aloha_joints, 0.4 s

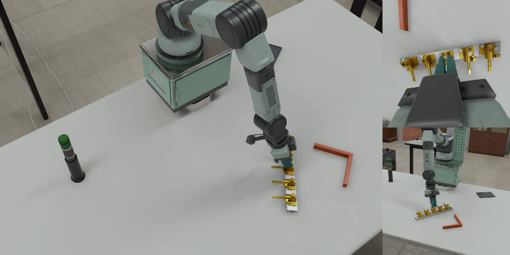R joints 5 53 11 113 91 9 -141, 484 65 62, 24 30 -92, 78 -63 0, 8. Camera 962 -648 1276, -50 35 -79, 57 82 0
[0.085, 0.930, 0.185, 1.967, 1.592, 0.158, -2.454, 0.09]

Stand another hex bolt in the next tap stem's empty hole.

[0.086, 0.909, 0.178, 1.981, 1.555, 0.165, -2.416, 0.25]
